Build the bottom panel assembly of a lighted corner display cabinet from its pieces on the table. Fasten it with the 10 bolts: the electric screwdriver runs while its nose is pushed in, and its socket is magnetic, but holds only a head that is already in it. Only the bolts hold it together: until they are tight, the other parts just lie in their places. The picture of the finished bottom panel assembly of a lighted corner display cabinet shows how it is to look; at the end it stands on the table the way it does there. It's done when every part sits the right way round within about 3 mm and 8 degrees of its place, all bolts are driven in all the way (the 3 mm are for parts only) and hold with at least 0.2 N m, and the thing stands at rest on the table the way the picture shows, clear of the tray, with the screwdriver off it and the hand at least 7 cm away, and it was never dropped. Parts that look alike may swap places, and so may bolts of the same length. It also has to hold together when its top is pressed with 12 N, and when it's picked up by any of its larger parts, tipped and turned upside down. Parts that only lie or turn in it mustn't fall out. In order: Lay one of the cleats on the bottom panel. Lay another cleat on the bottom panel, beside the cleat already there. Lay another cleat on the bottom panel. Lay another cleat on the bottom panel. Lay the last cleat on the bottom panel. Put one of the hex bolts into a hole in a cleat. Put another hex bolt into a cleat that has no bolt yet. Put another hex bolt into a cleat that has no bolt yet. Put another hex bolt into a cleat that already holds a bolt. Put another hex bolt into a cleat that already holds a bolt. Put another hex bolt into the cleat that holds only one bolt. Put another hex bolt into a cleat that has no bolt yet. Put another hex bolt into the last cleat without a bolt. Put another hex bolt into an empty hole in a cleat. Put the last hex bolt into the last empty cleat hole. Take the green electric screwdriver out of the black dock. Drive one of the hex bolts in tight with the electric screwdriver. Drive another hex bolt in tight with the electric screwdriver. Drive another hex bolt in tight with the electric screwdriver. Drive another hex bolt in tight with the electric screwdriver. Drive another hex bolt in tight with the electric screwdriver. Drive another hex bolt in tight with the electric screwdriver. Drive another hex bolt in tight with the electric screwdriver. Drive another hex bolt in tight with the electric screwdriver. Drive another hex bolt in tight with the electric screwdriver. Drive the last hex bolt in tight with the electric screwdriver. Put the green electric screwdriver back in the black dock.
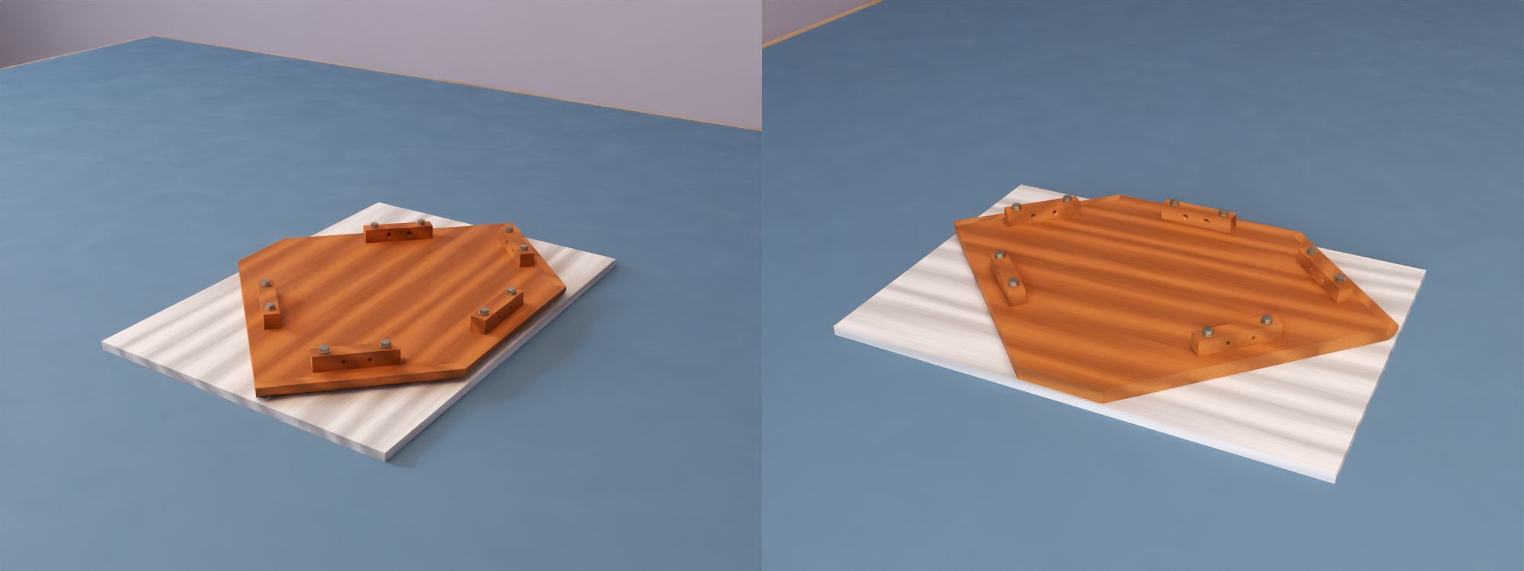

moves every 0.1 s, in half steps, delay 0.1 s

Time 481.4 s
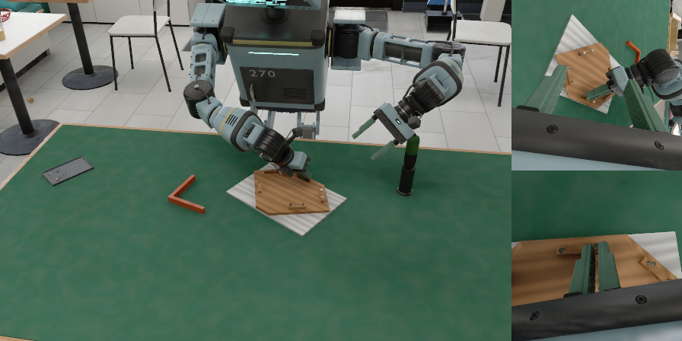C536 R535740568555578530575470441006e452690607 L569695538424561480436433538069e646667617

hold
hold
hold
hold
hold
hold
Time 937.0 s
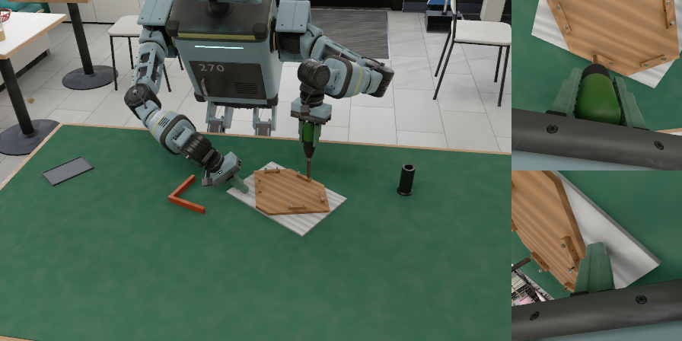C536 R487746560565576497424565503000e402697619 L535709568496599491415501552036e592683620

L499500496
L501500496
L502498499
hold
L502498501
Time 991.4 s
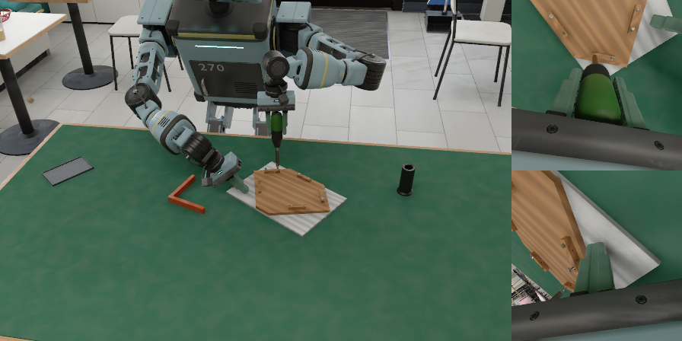C536 R487746560564576498424565503000e402697620 L511708581501599489400501500036e583671609

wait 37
L501500498
L501502496
L499504496
L501504496
L501502498
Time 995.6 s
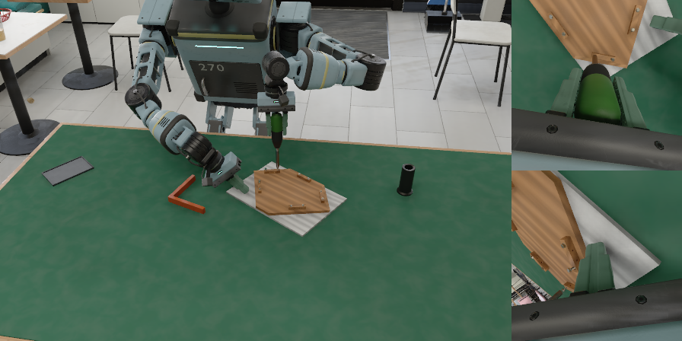C536 R487746560564576498424565503000e402697620 L511708581501599489400501500036e583672609

L501502498
L501502498
hold
hold
hold
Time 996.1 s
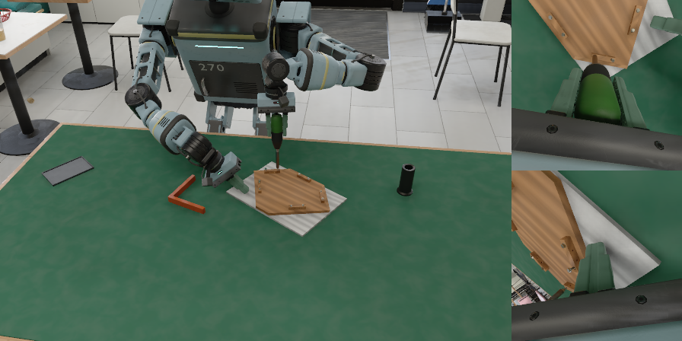C536 R487746560564576498424565503000e402697620 L511709581501599489400501500036e583672609

hold
hold
hold
hold
hold
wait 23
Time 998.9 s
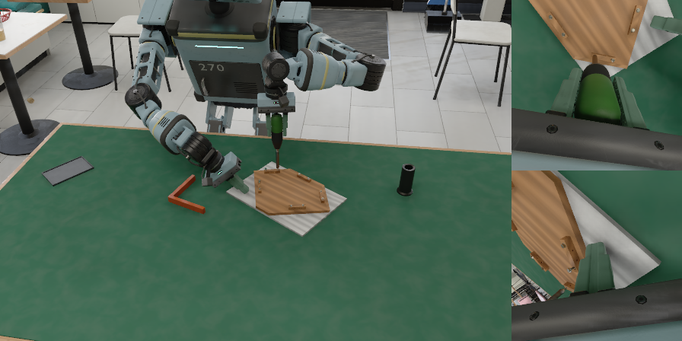C536 R487746560564576498424565503000e402697620 L511709581501599490400501500036e583672609

hold
hold
hold
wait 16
L500500500
L498500499
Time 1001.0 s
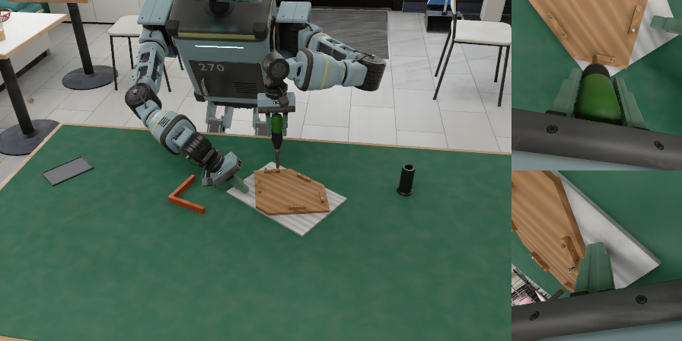C536 R487746560564576498424565503000e402697620 L511709581501599490400501500036e583672609

L498500499
L498500499
hold
hold
L502498499
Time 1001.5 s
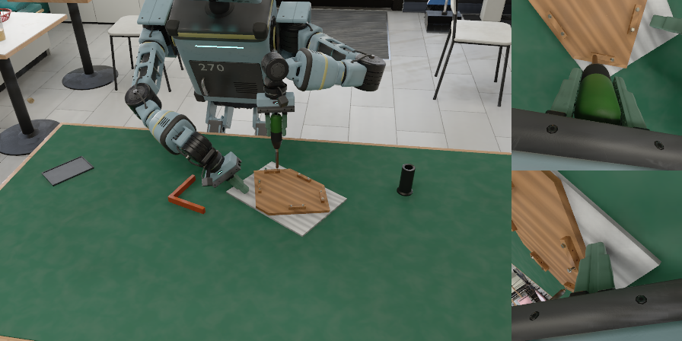C536 R487746560564576498424565503000e402697620 L511709581501599489400501500036e583672609

L502500499
hold
hold
L502500499
L503500497
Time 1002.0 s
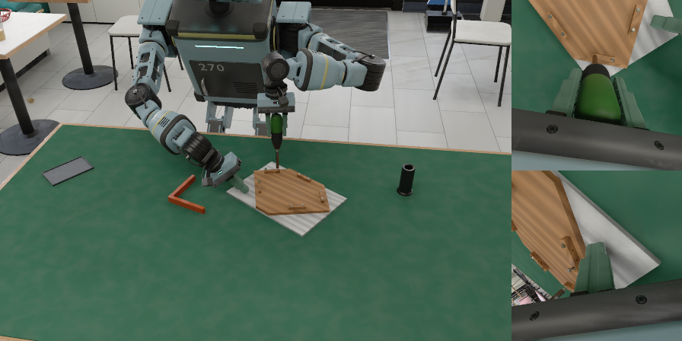C536 R487746560564576498424564503000e402697620 L511709581501599489400501500036e583672609

hold
L501500498
hold
L500500500
L500502500
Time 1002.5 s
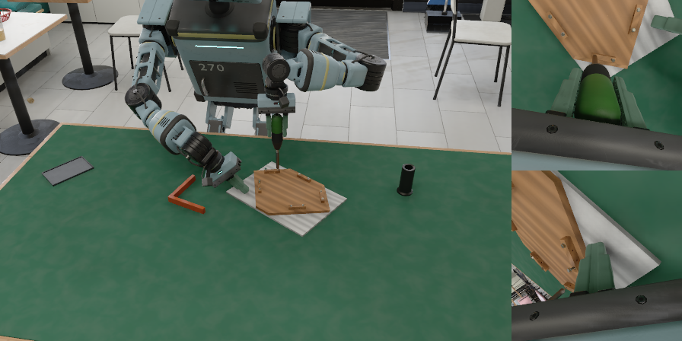C536 R487746560564576498424565503000e402697620 L512710581500599490400500500036e583672609

L501502498
L501502498
hold
hold
hold
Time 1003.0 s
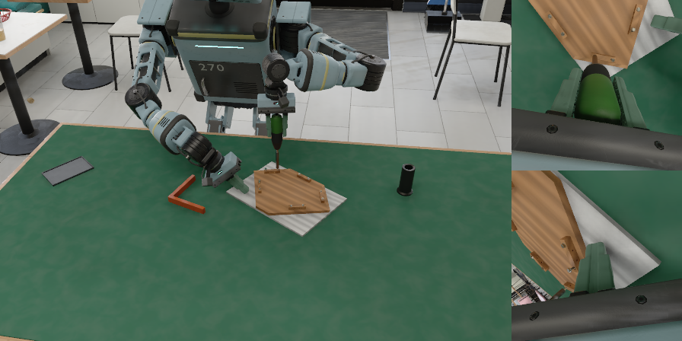C536 R487746560564576498424565503000e402697620 L511710581500599490400500500036e583672609

Le484556497
hold
hold
hold
hold
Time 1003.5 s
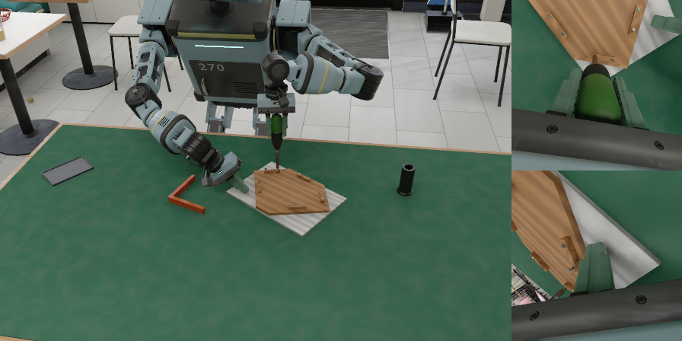C536 R487746560564576498424565503000e402697620 L511710581501599489400501500036e581679609

hold
hold
hold
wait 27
L501504498e504490499
L501506498
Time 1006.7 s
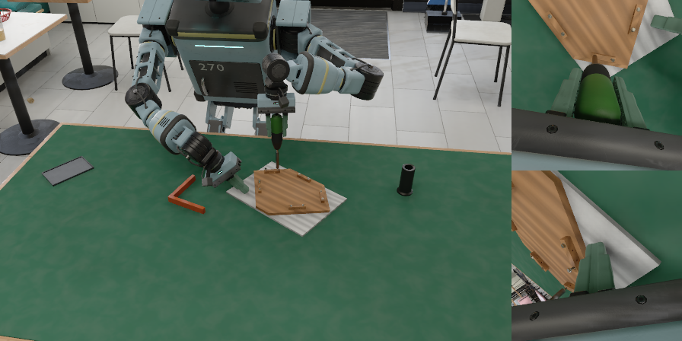C536 R487746560564576498424565503000e402697620 L511710581501599490400501500036e581679609

L501508498e506488502
L501510498
L501512498e506490502
L501512498
L501510498e504490501
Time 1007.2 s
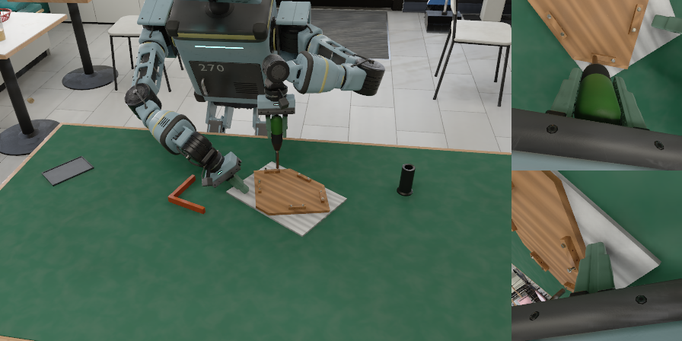C536 R487746560565576498424565503000e402697619 L511711581501599489400501500036e583676609

hold
hold
hold
hold
L501510498
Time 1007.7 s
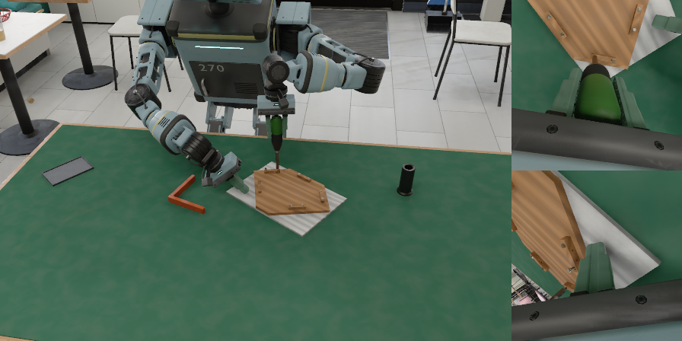C536 R487746560564576498424565503000e402697619 L511711581501599489400501500036e583674609

hold
hold
hold
hold
hold
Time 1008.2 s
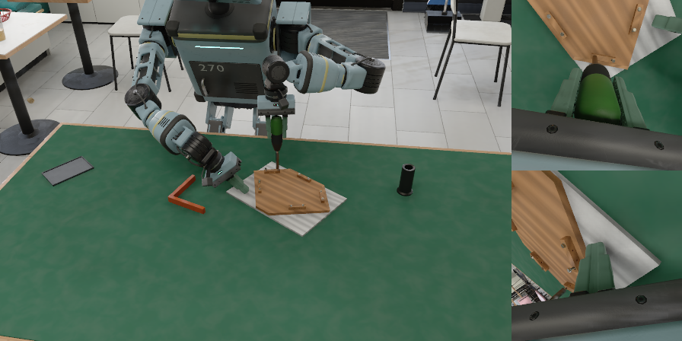C536 R487746560564576498424565503000e402697619 L511711581501599490400501500036e583674609

L502510499
hold
hold
hold
hold
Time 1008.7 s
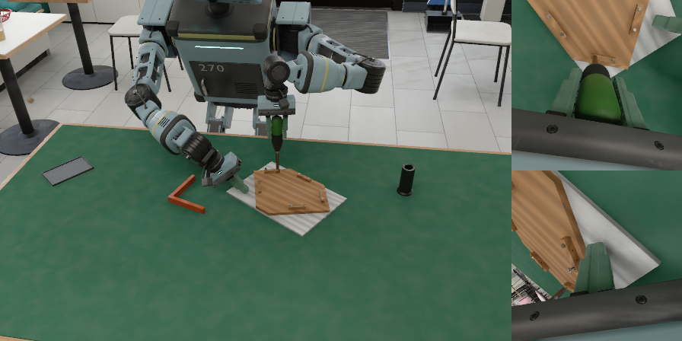C536 R487746560564576498424565503000e402697619 L511711581500599489400500500036e583674609

L501510498
hold
hold
hold
L501510498
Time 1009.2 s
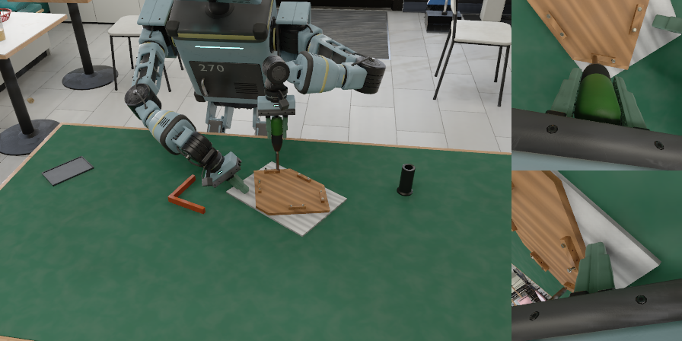C536 R487746560564576498424565503000e402697619 L511711581500599489400500500036e583674609

hold
L501510498
hold
hold
hold
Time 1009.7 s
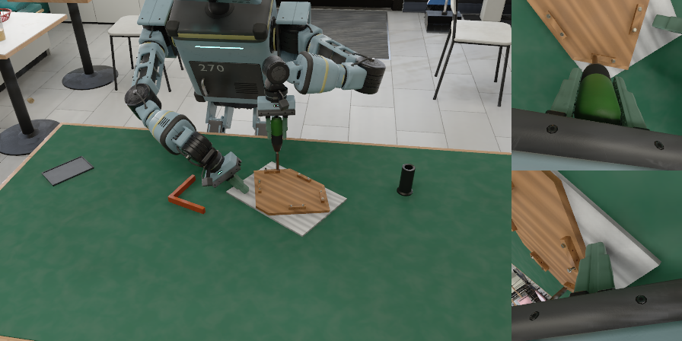C536 R487746560564576498424565503000e402697619 L511712581501599489400501500036e583675609

hold
L501510498
hold
hold
hold
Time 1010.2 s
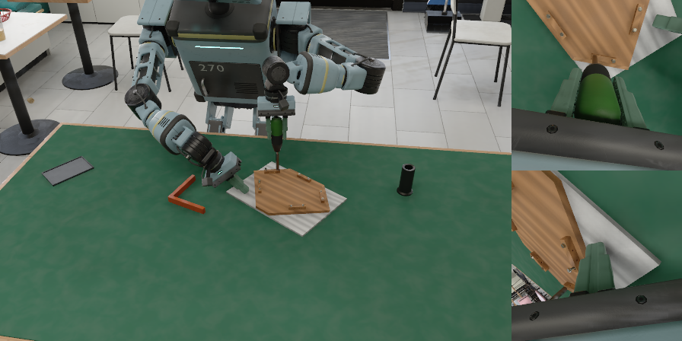C536 R487746560564576498424565503000e402697619 L511712581501599489400501500036e583675609

hold
hold
hold
L501510498
hold
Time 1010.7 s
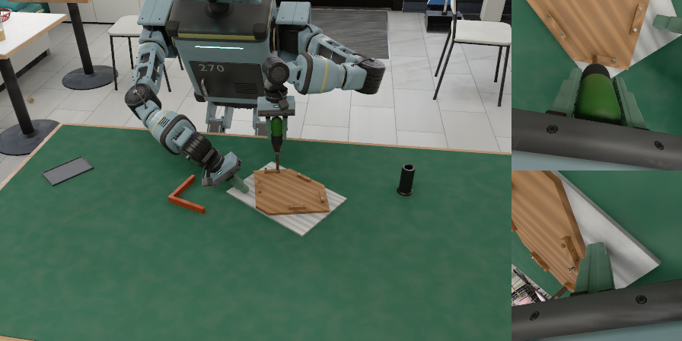C536 R487746560564576498424565503000e402697619 L511712581501599489400501500036e583675609

hold
hold
L501510498
hold
L501510498
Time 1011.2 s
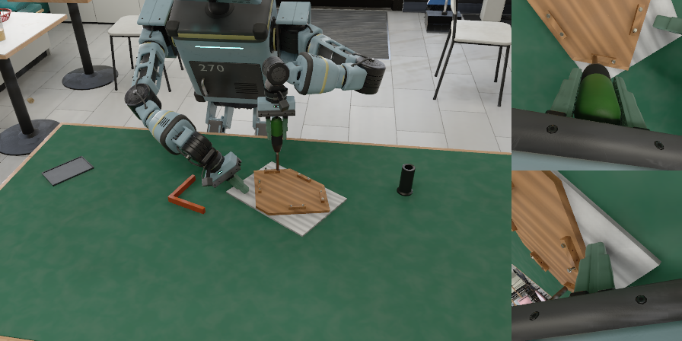C536 R487746560564576498424565503000e402697619 L511712581501599490400501499036e583675609

hold
hold
hold
hold
hold
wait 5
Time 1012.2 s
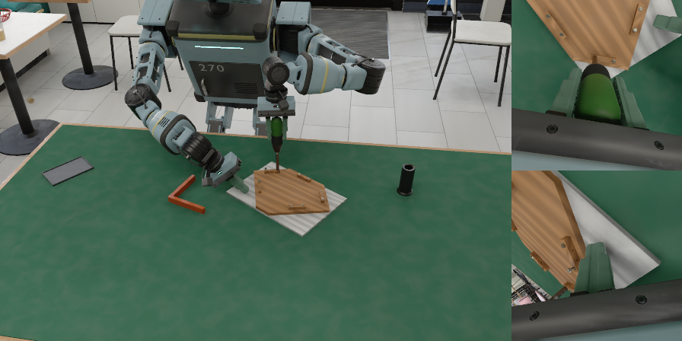C536 R487746560564576498424565503000e402697619 L511712581501599489400501500036e583675609

hold
hold
hold
hold
hold
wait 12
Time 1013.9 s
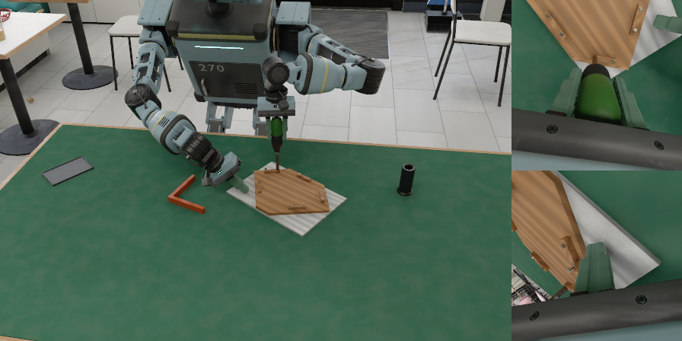C536 R487746560564576498424565503000e402697619 L511712581501599489400501500036e583675609

hold
hold
hold
hold
hold
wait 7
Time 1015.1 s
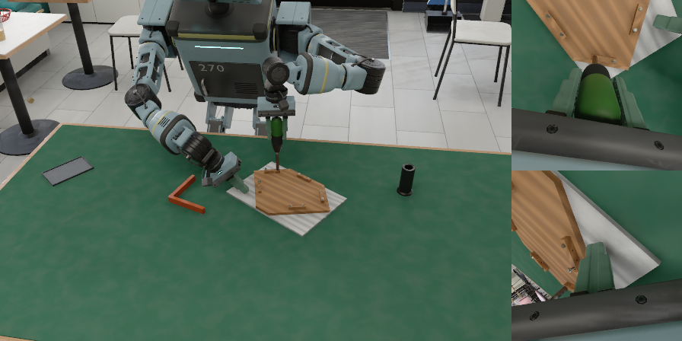C536 R487746560564576498424565503000e402697619 L511712581501599489400501500036e583675609

hold
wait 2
L501508498
L501504498500498500500
L501500498500496500500
L501498498500496500500
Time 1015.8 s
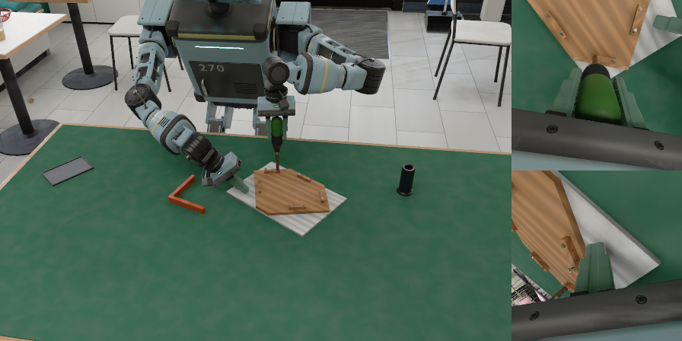C536 R487746560564576498424565503000e402697619 L511712581501599490400500499036e583675609

L501496498500496500500
L500494500
L500490500
L500486500
L501486498
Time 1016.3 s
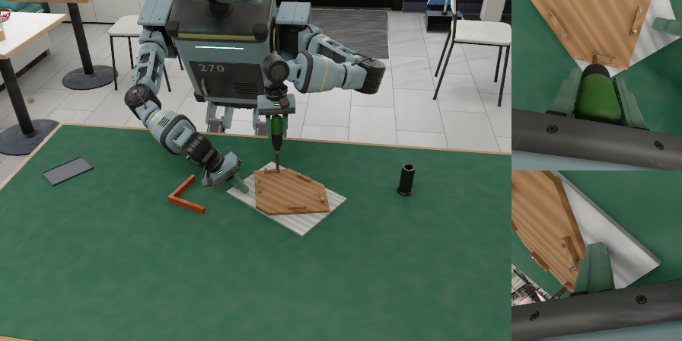C536 R487746560564576498424564503000e402697619 L511710581501599489400501497036e583674609

L501488498
L499488498
L499488498e501484498
hold
hold
